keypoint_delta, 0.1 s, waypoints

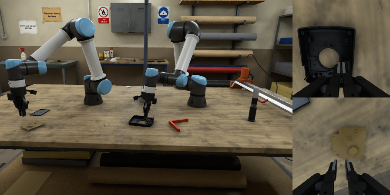R -711 404 1073, 0 100 -1, 86 -1 -52, 19. L 3 461 1185, -13 99 -9, 21 11 97, 1. Camera 1260, 0 28 96, 100 -1 0

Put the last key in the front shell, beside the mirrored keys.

R499500500502500500502500500 L501502501497500494499500503
